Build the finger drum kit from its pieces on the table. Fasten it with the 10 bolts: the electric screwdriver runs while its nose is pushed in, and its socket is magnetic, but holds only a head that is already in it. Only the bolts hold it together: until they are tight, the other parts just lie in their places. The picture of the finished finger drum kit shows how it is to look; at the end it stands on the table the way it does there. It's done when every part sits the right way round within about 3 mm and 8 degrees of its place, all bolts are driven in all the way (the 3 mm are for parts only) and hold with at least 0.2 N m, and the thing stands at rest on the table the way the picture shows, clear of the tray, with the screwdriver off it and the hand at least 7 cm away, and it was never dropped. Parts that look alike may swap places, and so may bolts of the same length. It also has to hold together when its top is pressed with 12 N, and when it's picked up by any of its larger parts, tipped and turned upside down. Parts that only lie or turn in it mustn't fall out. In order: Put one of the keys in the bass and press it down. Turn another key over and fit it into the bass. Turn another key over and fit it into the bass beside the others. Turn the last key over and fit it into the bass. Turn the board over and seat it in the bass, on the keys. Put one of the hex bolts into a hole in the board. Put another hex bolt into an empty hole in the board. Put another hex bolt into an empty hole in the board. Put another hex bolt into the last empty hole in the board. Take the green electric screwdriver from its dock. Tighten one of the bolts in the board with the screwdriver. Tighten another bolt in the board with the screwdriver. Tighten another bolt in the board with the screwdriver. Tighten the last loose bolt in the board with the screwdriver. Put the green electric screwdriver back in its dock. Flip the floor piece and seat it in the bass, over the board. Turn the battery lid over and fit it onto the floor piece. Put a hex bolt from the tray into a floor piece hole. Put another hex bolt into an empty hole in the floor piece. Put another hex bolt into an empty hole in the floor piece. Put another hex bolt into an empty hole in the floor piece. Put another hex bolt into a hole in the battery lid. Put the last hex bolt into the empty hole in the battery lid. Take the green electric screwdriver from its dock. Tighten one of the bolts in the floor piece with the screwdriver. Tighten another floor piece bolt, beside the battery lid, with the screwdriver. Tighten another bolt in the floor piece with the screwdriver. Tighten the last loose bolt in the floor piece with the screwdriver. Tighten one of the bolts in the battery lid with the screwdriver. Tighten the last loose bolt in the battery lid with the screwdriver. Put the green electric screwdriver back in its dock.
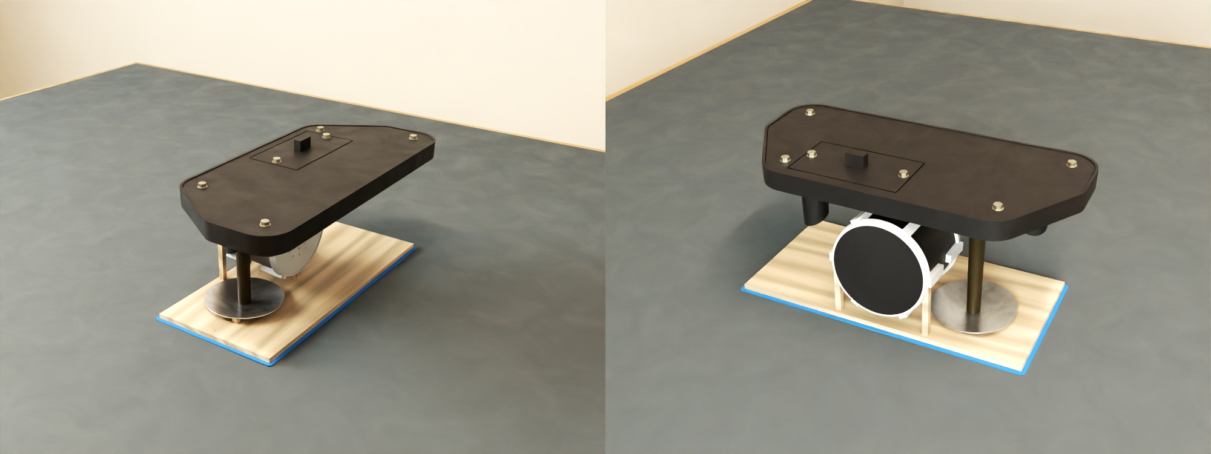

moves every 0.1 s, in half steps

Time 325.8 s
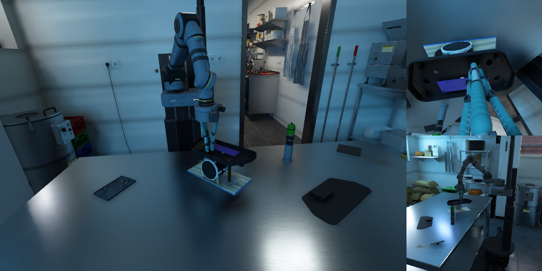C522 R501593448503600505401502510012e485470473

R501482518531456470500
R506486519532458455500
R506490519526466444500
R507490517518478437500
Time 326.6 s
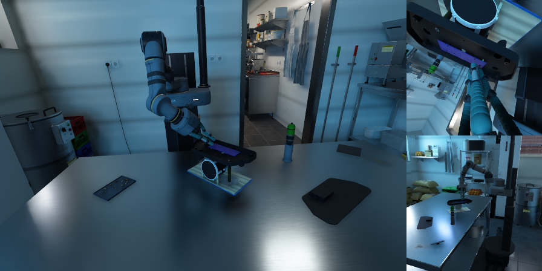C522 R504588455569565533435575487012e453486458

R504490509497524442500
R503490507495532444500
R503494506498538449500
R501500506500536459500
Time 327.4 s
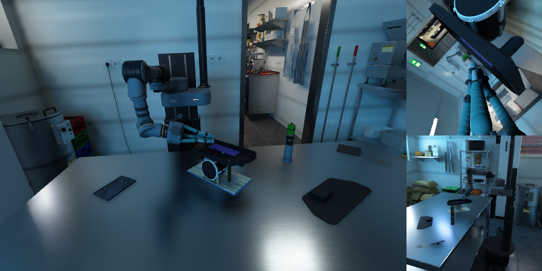C522 R504587457597524502476597499012e432510453

hold
hold
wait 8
R502502508
R506506521
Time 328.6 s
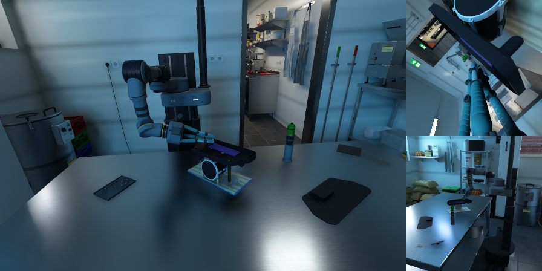C522 R504587458597524502476597500012e432510453

R510508531
R511510535e511512506
R508512533
R504514522
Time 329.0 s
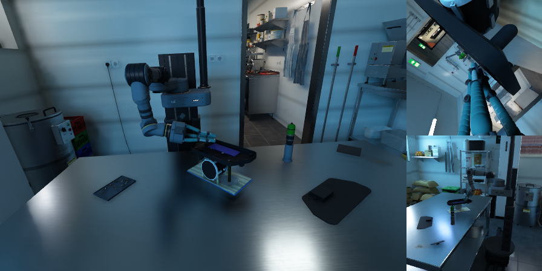C522 R507589465597524502476597499012e434513454

R504512509
R503508504
hold
hold
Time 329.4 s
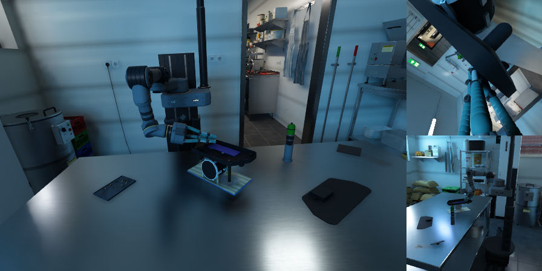C522 R507591466597524502476597500012e435515454

hold
hold
hold
R500504500
R500506498
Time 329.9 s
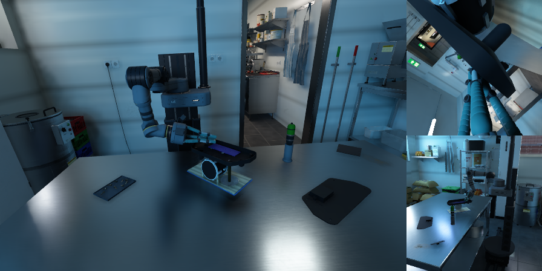C522 R507591466597524502476597500012e435516454

R500506498
R500506500
R500506500
R500500500
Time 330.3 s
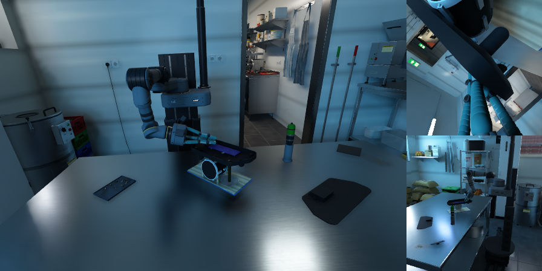C522 R507593466597524502476597499012e435517454

hold
hold
hold
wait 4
R500502502
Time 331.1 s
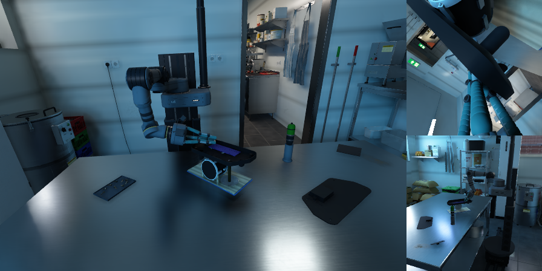C522 R507592466597524502476597500012e435517454

R502504502
R504504501
R504502501
R504500499
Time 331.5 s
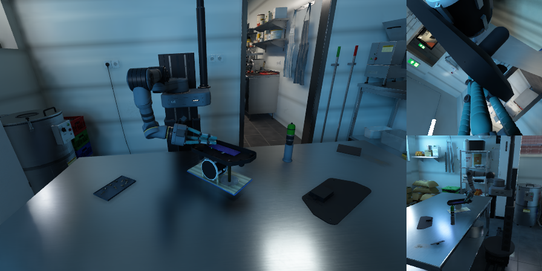C522 R508593466597524502476597500012e436517453

hold
R502502498
R500502498
R497502496
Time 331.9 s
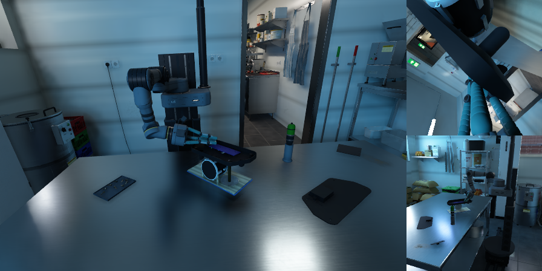C522 R508593466597524502476597500012e436518453

R495502497
R495502497
R496502499
R496500501
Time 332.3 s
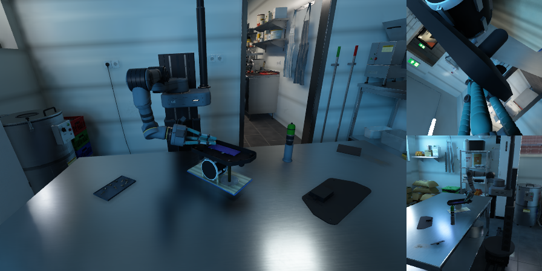C522 R507593466597524502476597499012e435518453

R494502501
hold
R494500501
hold
R496502503
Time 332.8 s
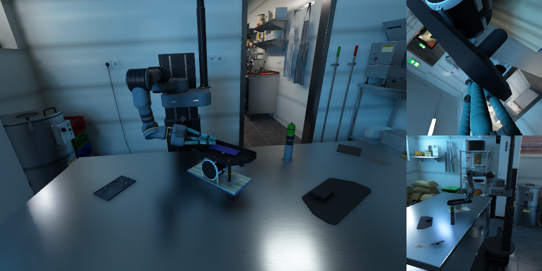C522 R507593466597523502477597499012e434518454

R499502504
R501502504
hold
R502500502
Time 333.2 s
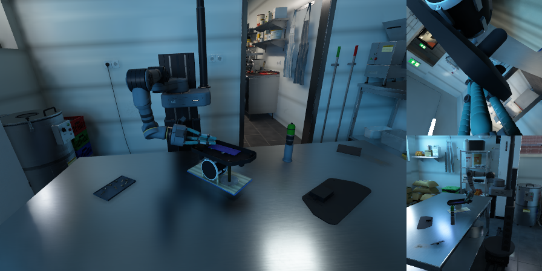C522 R507593466597523501477597499012e435518453

hold
R500502500
hold
hold
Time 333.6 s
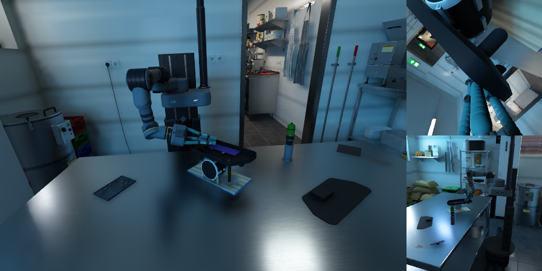C522 R507593466597524502476597499012e435518453

hold
hold
Re492502481
hold
hold
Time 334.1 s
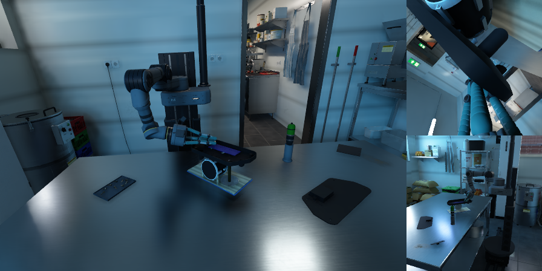C522 R507593466597523502477597500012e434518451

hold
hold
hold
hold
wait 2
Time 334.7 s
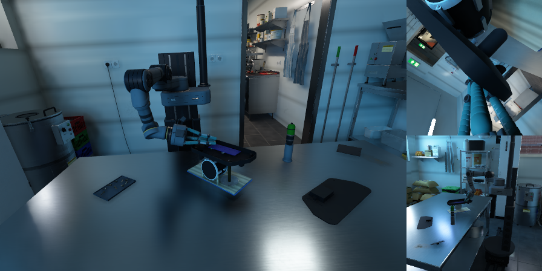C522 R507593466597524502476597499012e434518451

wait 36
R500500500500500502514
R500500500500500502506
R500498500
R502496500
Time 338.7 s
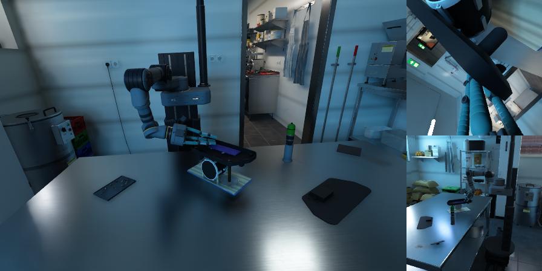C522 R507593466597524502476597499026e434518451

R502492498
R499484494
R495478487
R489478474
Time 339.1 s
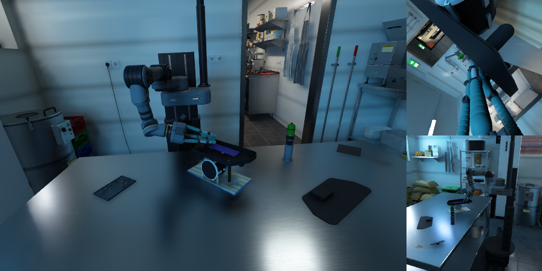C522 R507590465597525502475597499017e434514451

R487484466
R490490467
R493496475
R496498489
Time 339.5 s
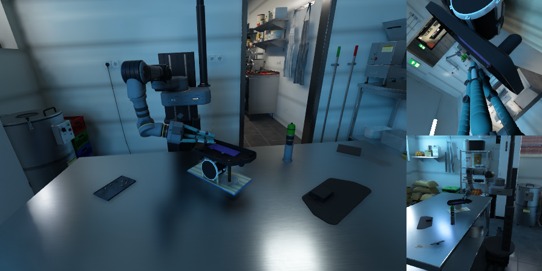C522 R504587458597525502475597500018e432510452

hold
R500500500
hold
hold
hold
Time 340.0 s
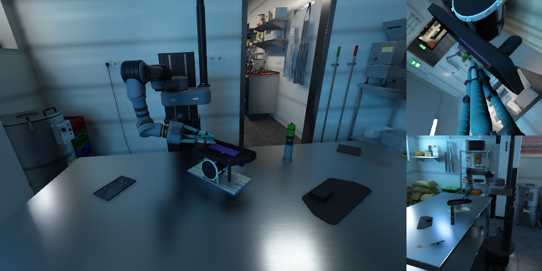C522 R504587458597524502476597500018e432510452

hold
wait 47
R498490500
R496472499498500502500
R478466492495498507500
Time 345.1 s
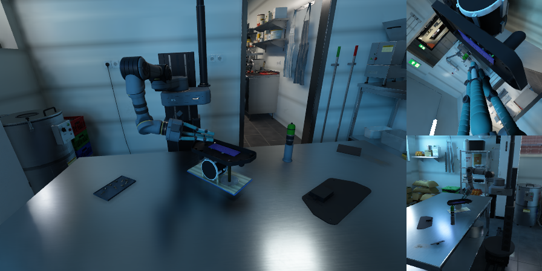C522 R503583457597526502474597499018e432507452

R452476483491496514500
R426490476487496519500
R413502472486494523500
R411512470485492525500
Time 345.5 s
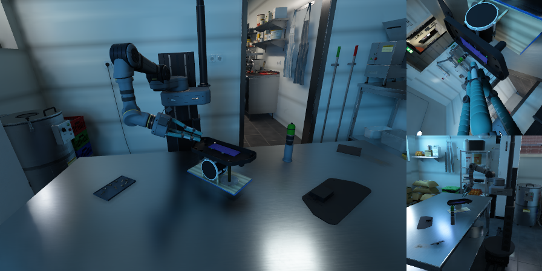C522 R487582452591541502460591488018e423495458

R410520469483492528500
R408522469481490530538
R409522471482488532500
R406524469482488534500
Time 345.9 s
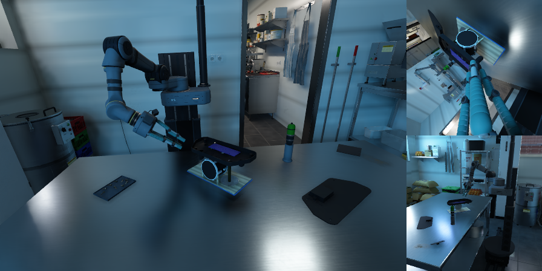C522 R467586446580560502442577473031e415488464

R408524469482486534500
R408524469482484534500
R406524469484482534500
R404524468485482536500
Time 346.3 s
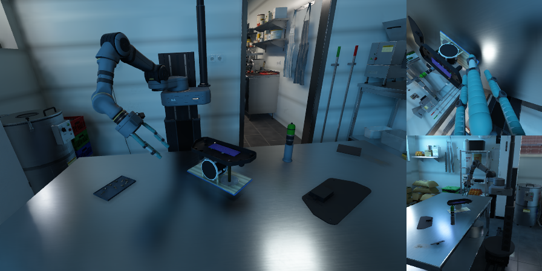C522 R446592439562578502430556456056e412484467

R404524470486482535500
R406522469488480535500
R408522469488480535500
R411524470490480534500
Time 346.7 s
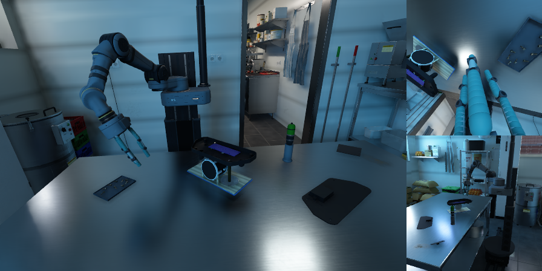C522 R425596432540592501426533441056e411484468

R411524470492480534500
R408526469492480534500
R407528471494480532500
R409530473496482529500
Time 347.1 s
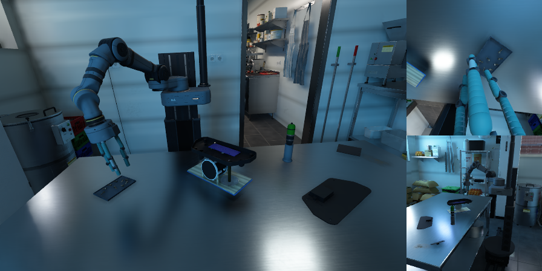C522 R404602426518598501430513430056e410489466

R415534472497484527500
R428540475498484523500
R448546482500486518500
R467546488499492515500
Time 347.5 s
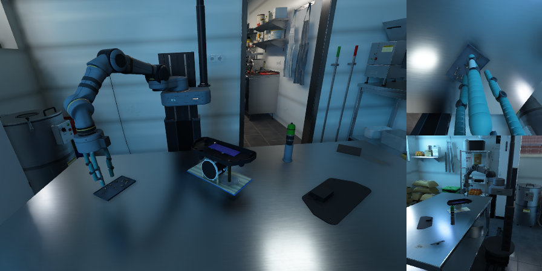C522 R390610421503600501437502423056e408498463

R487544496500496508500
R500532500499498504500
hold
hold
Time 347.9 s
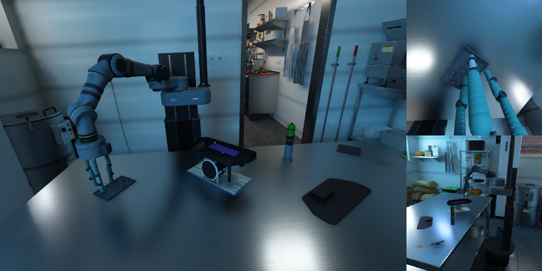C522 R389615421500600500437500422056e408503461

hold
R500502500
R500502500
hold
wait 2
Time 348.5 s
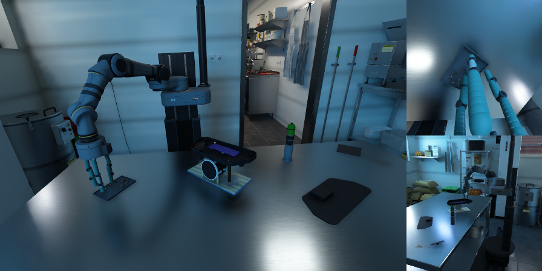C522 R389616421500600500437500422056e408503461

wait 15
R500500500500500500461
R500502500
R500506500
R500510500
R500510500
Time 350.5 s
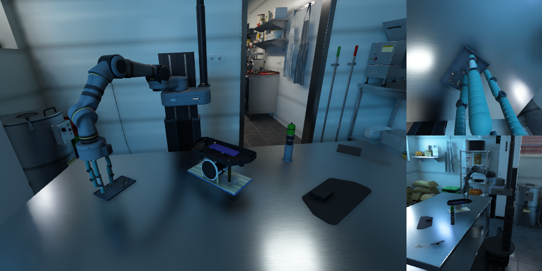C522 R389617421500600500437500422050e408504461

R500508500
R502508500
R502510500
R500510500
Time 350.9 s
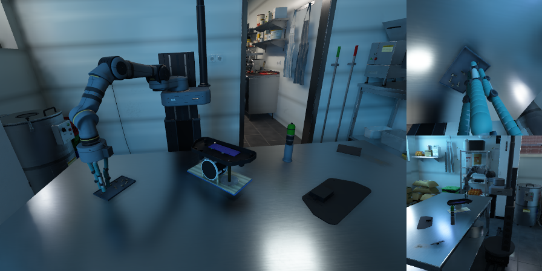C522 R389619421500600500437500422017e408506461

R500510500
R500508500500502500500
R500508500
R500508500
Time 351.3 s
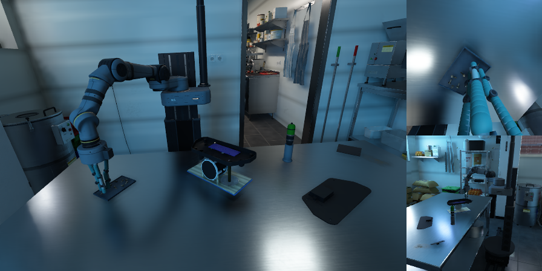C522 R389621421500600500437500423017e408507460

R500510500
R500510500
R500510500
R500508500
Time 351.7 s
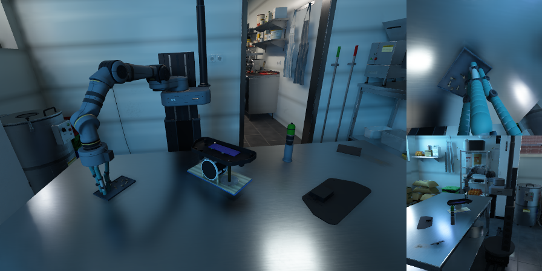C522 R389623421500600500437500423017e408509460

R500508500
R500508500
R500500500
hold
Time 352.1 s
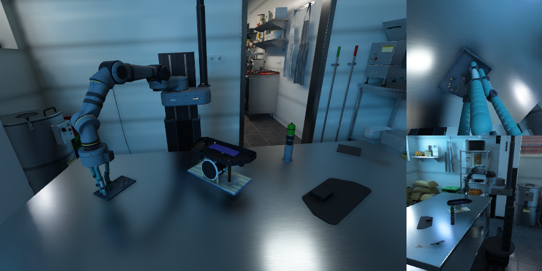C522 R389623421500600500437500423017e408510460

hold
hold
hold
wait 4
R498500500500500500490
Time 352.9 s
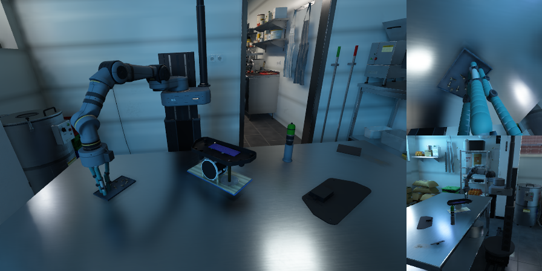C522 R389624421500600500437500423017e408510460

hold
R498502500
R500502500
hold
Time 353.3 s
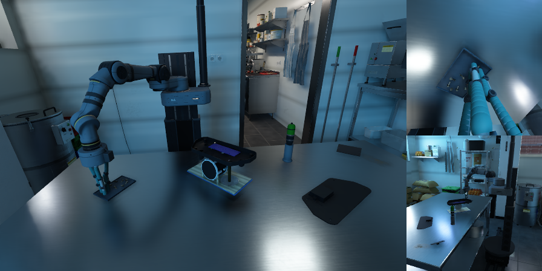C522 R389624421500600500437500423012e407510460

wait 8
R502500500
R508486500500500498500
R520470500502500498500
R544462504505502493500
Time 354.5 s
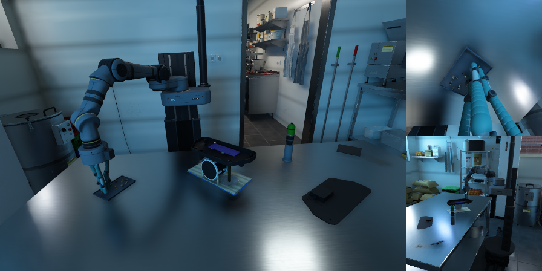C522 R391620421501600500437501423012e408506460

R568464505508504488500
R585466506509506484500
R591466509511508482500
R596468510510508480500
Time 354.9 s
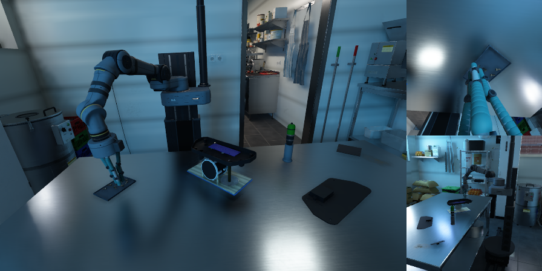C522 R408613422511599506434512426012e415499459

R598468510512508477500
R600470509513508475500
R599470505513508475500
R599472507516508477500
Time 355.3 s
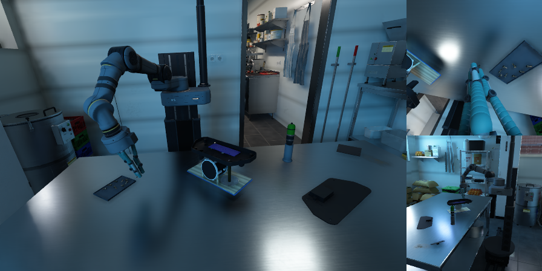C522 R430606424528595514433530432012e422497457

R599472507516508477500
R599472507515508475500
R597472508515508475500
R597472508517508474500
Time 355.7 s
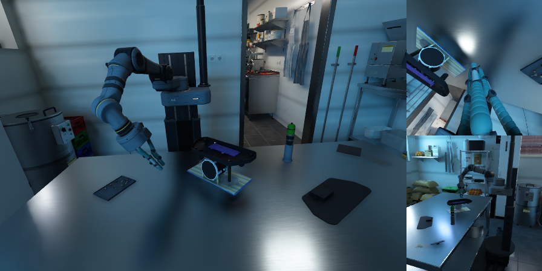C522 R452599426545586522436549441012e428499454

R600470509517508474500
R600470509517508474500
R596470510518508476500
R596470510520508476500
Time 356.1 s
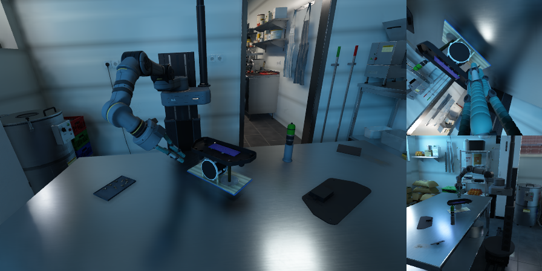C522 R474593428561573530444567452012e435503452

R595470508520506476500
R597470508520506476500
R597468508518506478500
R597468508516506479500
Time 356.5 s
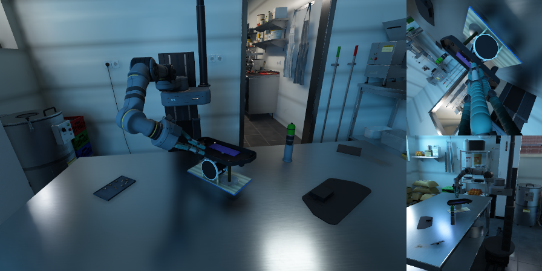C522 R495586430574556537455582466012e443508449

R597472506516506479500
R596474504517504480500
R597476506517504480500
R595482506517504482500
